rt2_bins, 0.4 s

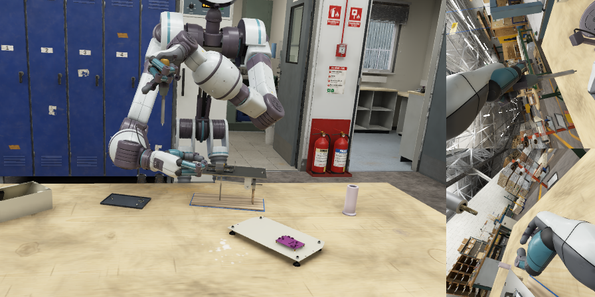R 778 -117 189, -16 99 -2, 98 15 -14, 2, tips 24 42 133, 27 75 135, 8 54 93. L 796 -220 434, 85 33 -41, -40 91 -9, 0, tips 84 -118 98, 31 -50 98, 8 -46 75. Base. Camera 1966 -312 532, -95 20 -24, 19 98 6

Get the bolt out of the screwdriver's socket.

0 128 128 128 128 128 128 249 128 128 128 128 128 128 128 128 128 128 128 128 128 128 128 255 128 128 128 128 128 128 128 128 128 128 128 128
